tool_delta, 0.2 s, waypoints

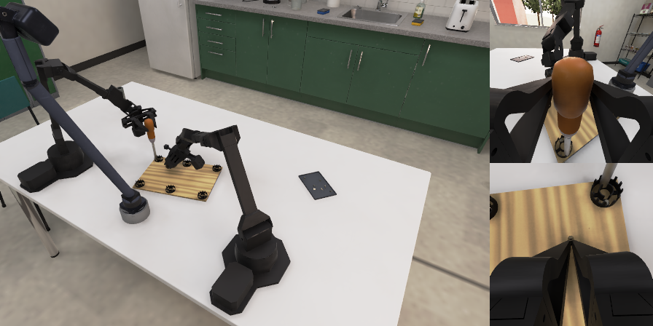R -319 851 1062, -51 85 14, 28 1 96, 2. L -382 698 1125, 68 12 -72, -72 0 -69, 37. Camera 1633, 0 62 79, 100 0 0

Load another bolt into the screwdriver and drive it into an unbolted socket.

R500500500500500500498 L500500501500499500496
